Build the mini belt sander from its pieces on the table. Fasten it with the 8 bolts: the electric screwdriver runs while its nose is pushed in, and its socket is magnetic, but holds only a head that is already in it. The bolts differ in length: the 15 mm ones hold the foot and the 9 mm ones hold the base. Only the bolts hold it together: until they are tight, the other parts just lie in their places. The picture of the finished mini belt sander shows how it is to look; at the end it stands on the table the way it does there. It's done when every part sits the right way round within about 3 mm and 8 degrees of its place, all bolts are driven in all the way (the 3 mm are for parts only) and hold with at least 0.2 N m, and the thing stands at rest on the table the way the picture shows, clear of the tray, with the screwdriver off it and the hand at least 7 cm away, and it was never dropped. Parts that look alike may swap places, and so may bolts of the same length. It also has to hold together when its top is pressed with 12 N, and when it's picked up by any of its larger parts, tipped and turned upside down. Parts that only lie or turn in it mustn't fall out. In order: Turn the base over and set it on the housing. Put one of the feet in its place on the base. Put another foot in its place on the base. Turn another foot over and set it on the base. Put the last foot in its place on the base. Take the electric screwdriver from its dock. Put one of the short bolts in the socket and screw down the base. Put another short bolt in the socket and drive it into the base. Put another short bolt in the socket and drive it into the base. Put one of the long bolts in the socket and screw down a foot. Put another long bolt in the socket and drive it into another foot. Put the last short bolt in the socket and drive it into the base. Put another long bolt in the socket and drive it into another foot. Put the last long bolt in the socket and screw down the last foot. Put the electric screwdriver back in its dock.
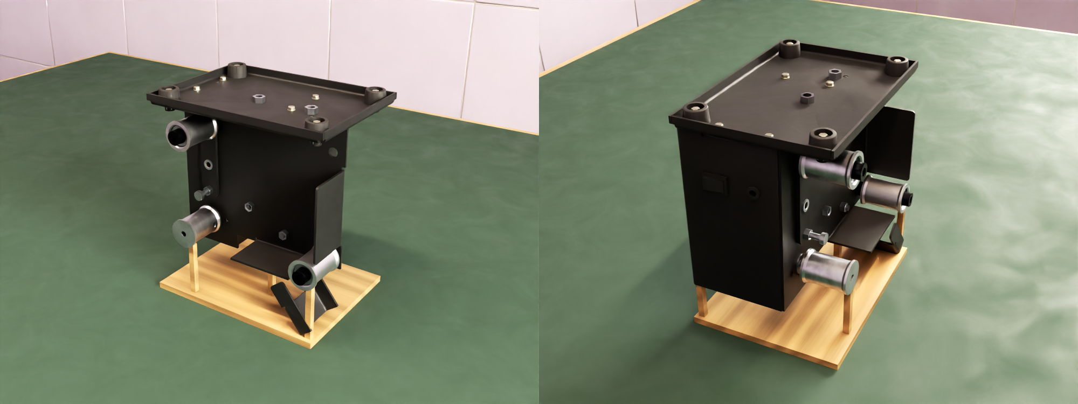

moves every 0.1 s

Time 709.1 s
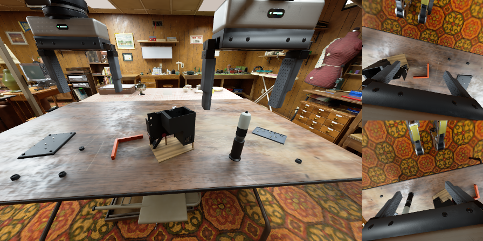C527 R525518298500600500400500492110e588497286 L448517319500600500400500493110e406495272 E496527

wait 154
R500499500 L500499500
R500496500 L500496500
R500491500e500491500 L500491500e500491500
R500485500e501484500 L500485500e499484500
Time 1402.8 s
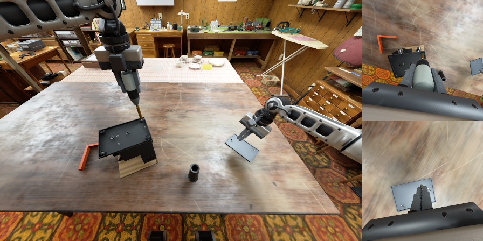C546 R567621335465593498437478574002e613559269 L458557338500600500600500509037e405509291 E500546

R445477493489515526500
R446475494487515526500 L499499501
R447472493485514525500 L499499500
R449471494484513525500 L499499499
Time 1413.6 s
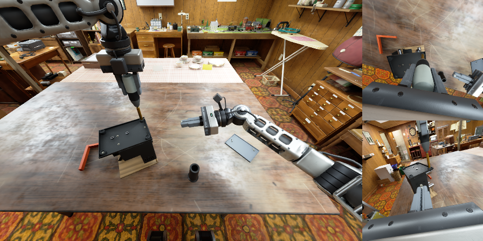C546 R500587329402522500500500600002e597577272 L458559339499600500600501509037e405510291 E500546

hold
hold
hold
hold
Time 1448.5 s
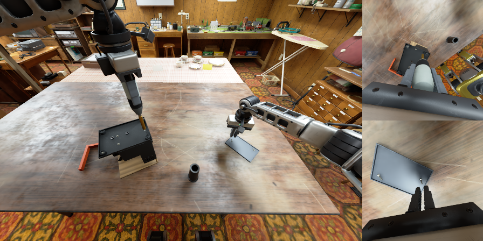C546 R570633349500600500402500519009e598561284 L466552320500600500558500418037e402510289 E500546

hold
hold
hold
hold
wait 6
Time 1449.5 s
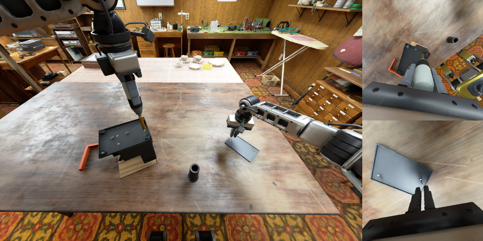C546 R570633349500600500402500519009e598561284 L466552320500600500558500418037e402510289 E500546

hold
hold
hold
hold
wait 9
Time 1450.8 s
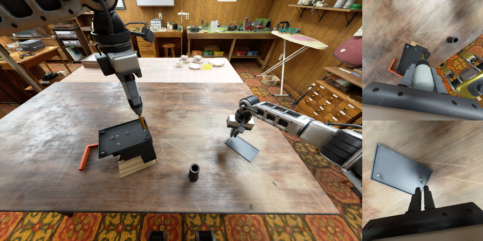C546 R570633349500600500402500519009e598561284 L466552320500600500558500418037e402510289 E500546

hold
hold
hold
hold
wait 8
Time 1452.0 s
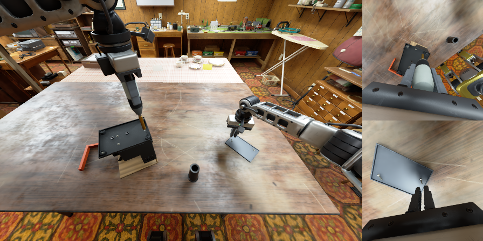C546 R570633349500600500402500519009e598561284 L466552320500600500558500418037e402510289 E500546

hold
hold
hold
hold
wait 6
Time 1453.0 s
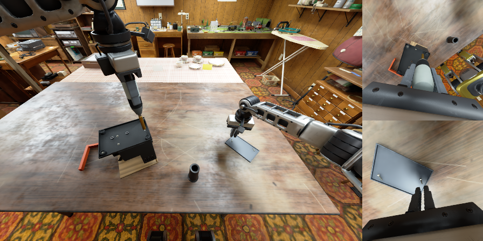C546 R570633349500600500402500519009e598561284 L466552320500600500558500418037e402510289 E500546

hold
hold
hold
R500500499
R499502496 L501503500
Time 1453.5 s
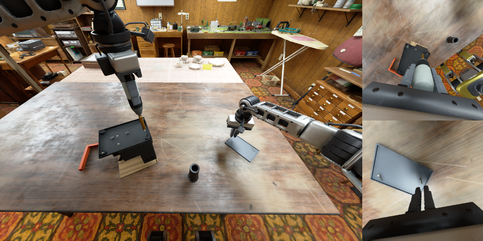C546 R570633349500600500402500519009e598561284 L466552320500600500558500418037e402510289 E500546

R499505493 L502506500
R499508491 L502509500
R498509490 L502510500e501501501
R499508491 L502507499
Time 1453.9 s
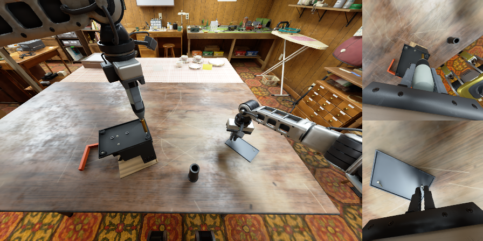C546 R569637345500600500402500519009e600562282 L466557320500600500558500418037e402512290 E500546

R499507493 L501503499
R500506497 L500502500
R499506499 L500502500
R499505500 L500501500
